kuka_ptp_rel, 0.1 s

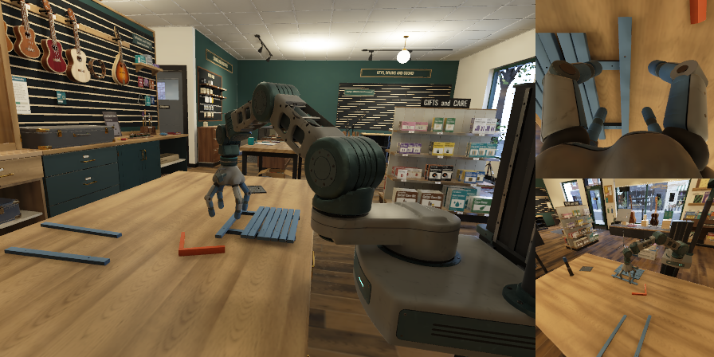R joints -14 61 55 61 0 64 -3, 562 -335 76, -1 0 -100, 70 -71 0, 103, tips 0 -61 158, 62 0 158, 0 61 158, -63 0 158. Torso joints 562. Base. Camera 277 583 398, 16 -96 -21, -99 -17 4

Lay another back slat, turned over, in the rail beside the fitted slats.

PTP_REL {A1 0.12, A2 0.07, A3 0.18, A4 0.07, A5 -0.01, A6 -0.26, A7 -0.18}
GRIP(81.7)
SET_thumb({thumb_x 0.0, thumb_y 4.4, thumb_z 0.0})
SET_index({index_x -3.2, index_y 0.0, index_z 0.0})
SET_middle({middle_x 0.0, middle_y -3.4, middle_z 0.0})
SET_ring({ring_x 4.0, ring_y 0.0, ring_z 0.0})
